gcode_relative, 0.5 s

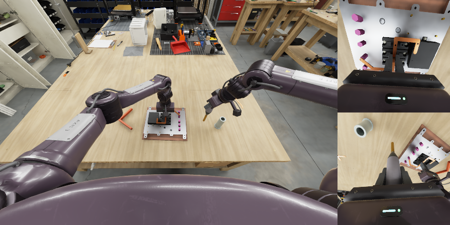R 514 -226 234, 33 19 -93, -50 87 0, 36. L 559 18 63, 0 0 -100, 3 100 0, 7. Base. Head 0 55. Camera 130 -3 720, 57 0 -82, 0 -100 0

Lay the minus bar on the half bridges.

T1 G91 G1 X0.0 Y0.0 Z0.0 A0.0 B0.0 C0.0 S0.0
T2 G91 G1 X-0.2 Y-0.2 Z-3.5 A0.0 B0.0 C0.0 S0.0
